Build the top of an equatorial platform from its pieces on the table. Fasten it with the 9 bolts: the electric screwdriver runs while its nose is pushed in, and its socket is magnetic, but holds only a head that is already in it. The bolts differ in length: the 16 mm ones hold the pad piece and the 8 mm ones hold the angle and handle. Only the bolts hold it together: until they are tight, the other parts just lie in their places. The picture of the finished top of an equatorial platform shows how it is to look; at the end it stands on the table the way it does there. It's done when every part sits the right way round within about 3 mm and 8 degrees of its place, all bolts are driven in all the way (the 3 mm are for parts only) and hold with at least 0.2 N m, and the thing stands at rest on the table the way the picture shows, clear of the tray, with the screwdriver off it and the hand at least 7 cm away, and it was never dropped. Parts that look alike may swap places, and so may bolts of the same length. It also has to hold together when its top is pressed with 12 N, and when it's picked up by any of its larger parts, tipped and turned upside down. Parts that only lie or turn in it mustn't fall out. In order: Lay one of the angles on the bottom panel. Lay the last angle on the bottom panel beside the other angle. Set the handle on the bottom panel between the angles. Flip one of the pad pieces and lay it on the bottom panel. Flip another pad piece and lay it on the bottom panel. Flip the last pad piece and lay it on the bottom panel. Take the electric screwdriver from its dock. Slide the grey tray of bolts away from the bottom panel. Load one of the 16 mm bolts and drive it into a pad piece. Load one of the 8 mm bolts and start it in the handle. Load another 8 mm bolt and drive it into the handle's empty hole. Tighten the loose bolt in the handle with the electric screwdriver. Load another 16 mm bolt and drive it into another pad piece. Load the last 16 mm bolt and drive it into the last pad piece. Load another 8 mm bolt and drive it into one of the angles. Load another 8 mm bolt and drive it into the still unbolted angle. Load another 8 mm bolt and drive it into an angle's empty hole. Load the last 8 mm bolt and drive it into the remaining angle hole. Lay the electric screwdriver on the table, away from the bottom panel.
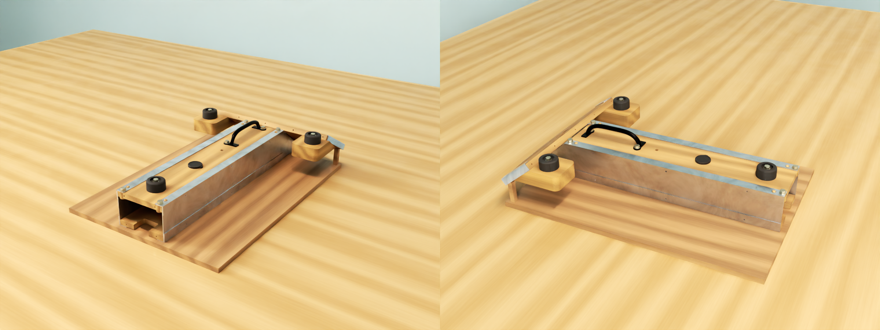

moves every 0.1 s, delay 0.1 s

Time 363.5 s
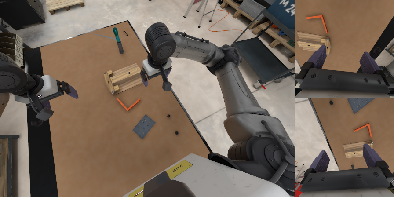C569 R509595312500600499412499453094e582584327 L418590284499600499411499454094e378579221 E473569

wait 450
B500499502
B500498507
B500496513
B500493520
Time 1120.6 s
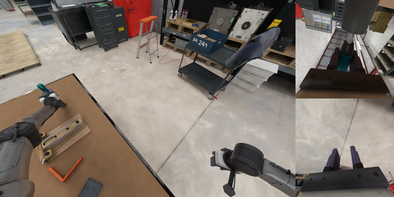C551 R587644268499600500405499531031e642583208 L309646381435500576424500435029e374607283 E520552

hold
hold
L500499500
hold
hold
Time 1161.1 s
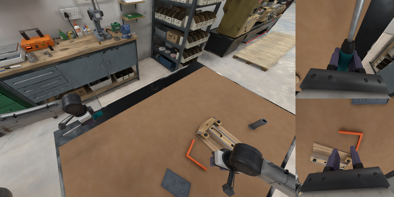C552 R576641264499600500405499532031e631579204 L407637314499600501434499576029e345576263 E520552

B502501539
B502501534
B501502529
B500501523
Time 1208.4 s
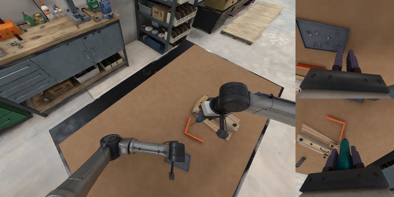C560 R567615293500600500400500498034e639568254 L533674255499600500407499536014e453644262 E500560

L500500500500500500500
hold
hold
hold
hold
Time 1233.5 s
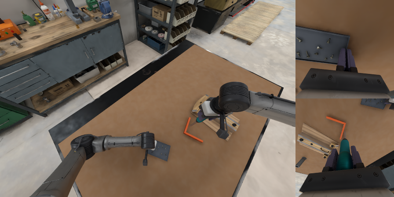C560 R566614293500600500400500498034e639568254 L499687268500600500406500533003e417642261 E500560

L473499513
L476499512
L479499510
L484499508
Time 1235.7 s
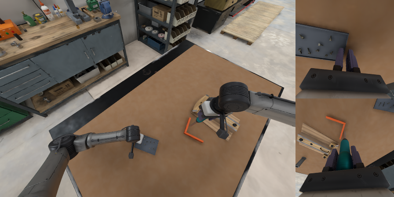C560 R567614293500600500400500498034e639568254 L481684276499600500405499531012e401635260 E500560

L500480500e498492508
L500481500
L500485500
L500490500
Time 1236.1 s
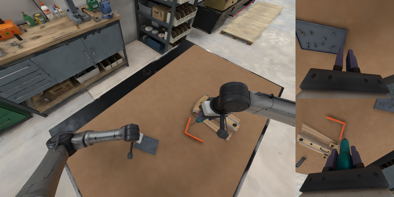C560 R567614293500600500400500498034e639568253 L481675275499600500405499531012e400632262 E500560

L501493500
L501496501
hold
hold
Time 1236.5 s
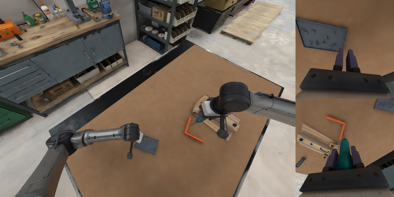C560 R567614293500600500400500498034e639568254 L481673275499600500405499531012e400631263 E500560

hold
L500500500
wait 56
L500498500
L500496501
L501492501
L501488499
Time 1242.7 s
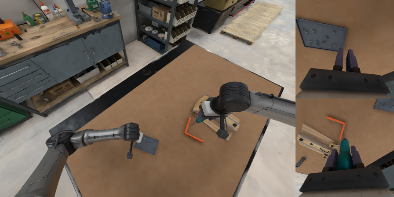C560 R567614293500600500400500498034e639568254 L481672276499600500405499531012e400631264 E500560

L503486498
L506485497500500500505
L512486495
L517490493
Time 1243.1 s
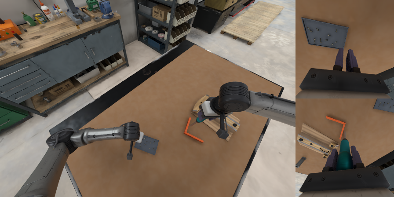C560 R567614293500600500400500498034e639568254 L483666275499600500405499531012e402630266 E500560

L522494492e521501511
L523498490e522496515
L521500490500500500497
L517500492e517497510
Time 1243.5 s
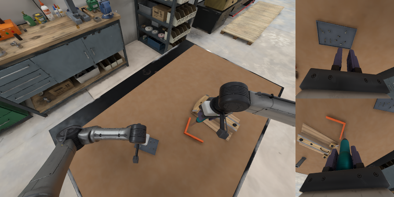C560 R567614293500600500400500498034e639568254 L491663271499600500405499531017e410630270 E500560

L512499494e512492511
L508499498e507491510
hold
L501500500
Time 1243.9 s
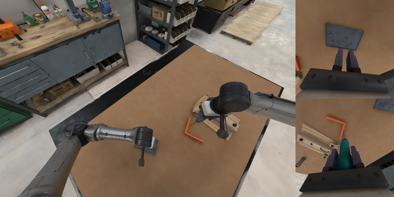C560 R567614293500600500400500498034e639568254 L497663268499600500405499531014e416628275 E500560

hold
hold
hold
hold
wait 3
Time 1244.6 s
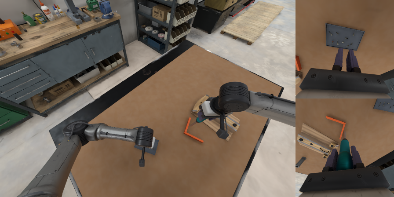C560 R567614293500600500400500498034e639568254 L497663268499600500405499531014e416627275 E500560

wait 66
L501500500500503500500
L501501500500506500500
L501502501500510500500
L502503501500515500500
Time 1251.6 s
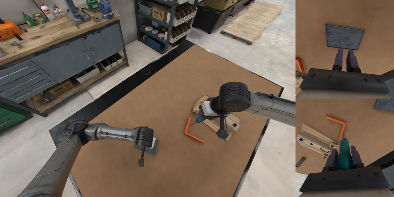C560 R567615293500600500400500498034e639568254 L498663268499600500407499537014e416627275 E500560

L502503500500521500500
L503503499500527500500
L503504499500530500500
L502504499500531500500
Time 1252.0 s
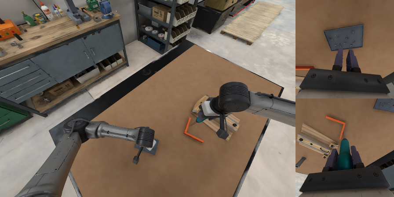C560 R567615293500600500400500498034e639568254 L498665268499600501426499567014e417624278 E500560

L502504499500531500500e503486510
L503504500500532500500
L504505500500533500500
L503505500500533500500
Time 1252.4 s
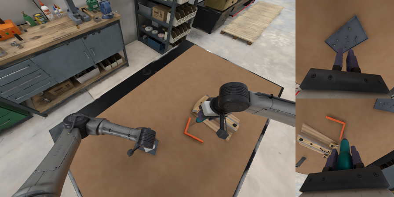C560 R567615293500600500400500498034e639568254 L499667268500600501466499594014e419619282 E500560

L503504500500532500500
L503504500500530500500
L503504500500531500500
L502504500500532500500
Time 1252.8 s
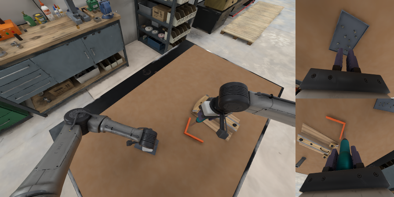C560 R567615293500600500400500498034e639568254 L500669268500600501514499599014e421614285 E500560

L502505500500533500500
L503505500500533500500
L503504500500532500500
L503503500500531500500e508486508
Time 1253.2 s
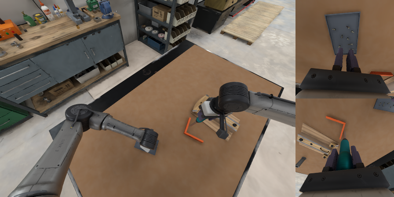C560 R567615293500600500400500498034e639568254 L501671268501600501560499580014e424610288 E500560

L503504500500531500500
L503504500500532500500
L503504499499532500500
L503504499499533500500
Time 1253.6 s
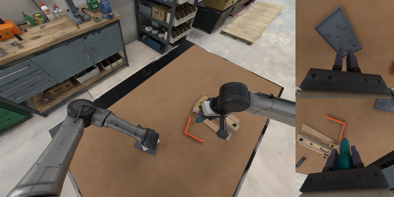C560 R567615293500600500400500498034e639568254 L502673268501600501590499543014e428604291 E500560

L502504500500531500500
L502505501500529500500
L502508501500526500500
L502511500500521499500
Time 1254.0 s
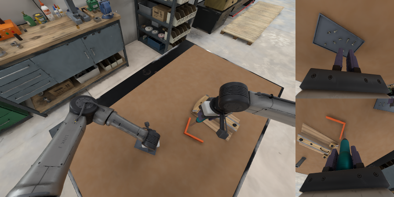C560 R567615293500600500400500498034e639568254 L504675269501600500600499498014e432600293 E500560

L501512499500515499500
L500512500500510500500
L500509501500505500500
L500507500
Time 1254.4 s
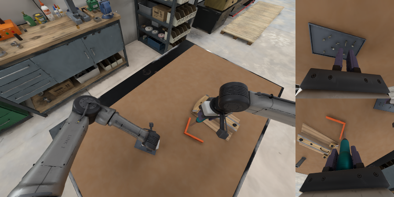C560 R567615293500600500400500498034e639568254 L504681269501600499597499477014e435600294 E500560

L500504500
hold
hold
hold
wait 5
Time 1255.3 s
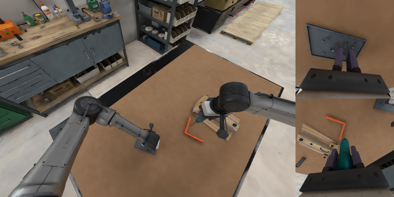C560 R567615293500600500400500498034e639568254 L504682269501600499597499477014e435601293 E500560

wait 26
L500501501500500500495
L500503501
L500506501500499500500
L500509501500499500504
L500511500500499500500
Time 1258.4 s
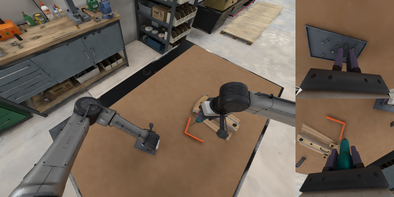C560 R567615293500600500400500498034e639568254 L504684269501600499597499478010e435602293 E500560

L500509499
L501507499
L501505500
L500504501
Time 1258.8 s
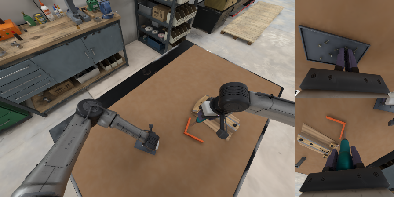C560 R567615293500600500400500498034e639568254 L504688269501600499598499478008e435605292 E500560

hold
hold
hold
hold
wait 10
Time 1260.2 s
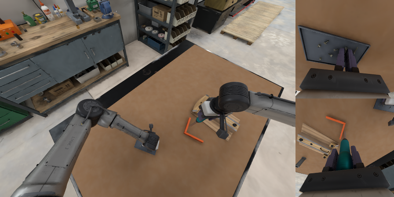C560 R567615293500600500400500498034e639568254 L504688269501600500598499478008e435605292 E500560

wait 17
L500503501500499500492
hold
hold
hold
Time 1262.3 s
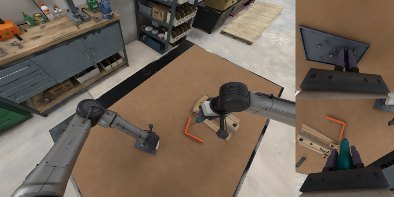C560 R567615293500600500400500498034e639568254 L504688269501600500598499479007e435605292 E500560

hold
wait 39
L500501500
L500498500
L500494500500501500500
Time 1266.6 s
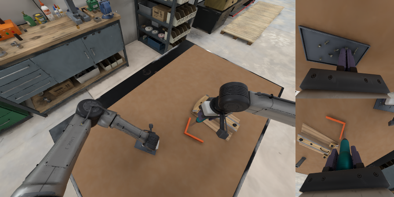C560 R567615293500600500400500498034e639568254 L504688269501600500598499479002e435605292 E500560

L500490502500503498500
L501489505501506494500
L501488507501509490500
L502490508502513486500
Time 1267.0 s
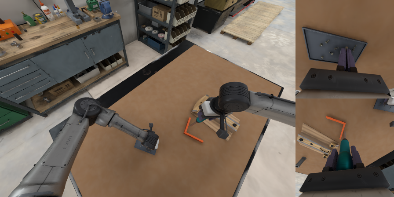C560 R567615293500600500400500498034e639568254 L504684270505600500596495474002e433602293 E500560

L503493510503516482500
L504495511505518480500
L504496512507520478500
R498499500 L504496513509520477500
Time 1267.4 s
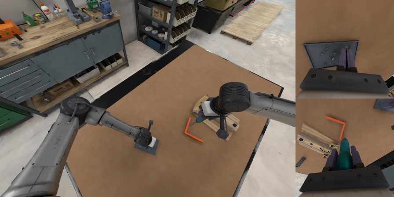C560 R567615293500600500400500498034e639568253 L506680274530595501584474452002e422599292 E500560

R495499500 L504496514510519476500
R490499501 L504496514511518477500
R483499502 L503496514513516478500
R474498502 L502495514514515478500
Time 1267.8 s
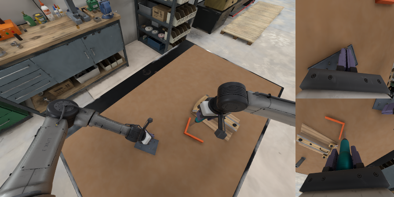C560 R564615293500600500400500498034e638568256 L508679280562579500553459426002e410600288 E500560

R464497501 L502494513515514477500
R457497501 L501494513517513477500
R452497500 L501494513519511477500
R450497498 L501494514519509477500
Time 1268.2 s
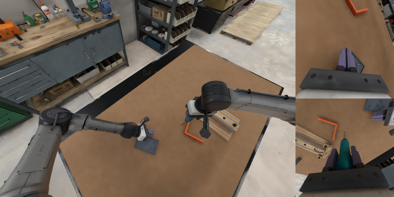C560 R550614293500600500400500498034e628567269 L509676286584554500521466408002e401608281 E500560

R451495498 L501494513518507479500
R454496499 L504493511516505482500
R459499500 L508493509513504485500
R466504500e468499519 L511493507510502489500
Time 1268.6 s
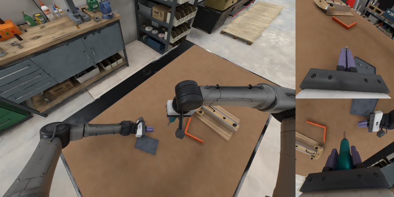C560 R528613292500600499400500498034e610567284 L510673291597525500503489401002e397621270 E500560

R474508500 L511494505506501493500
R483512501 L510496502
R491514500 L508497500501500499500
R496512500 L505497500
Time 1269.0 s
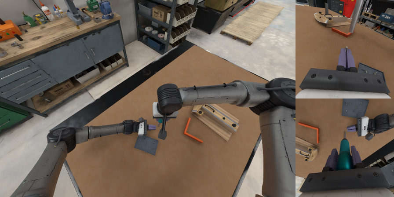C560 R516617292500600500400500498034e598569290 L514672293599514499499499400002e401628267 E500560

R499508501
R500504501
hold
R500500500 L500500500
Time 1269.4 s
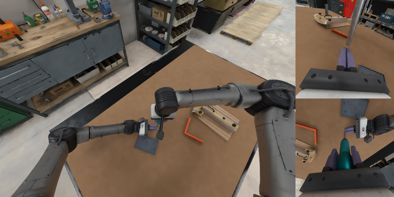C560 R515621292499600500400499498034e597572291 L515671293599513499499500400002e401628267 E500560

hold
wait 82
R499500501
R499502502
R499503501
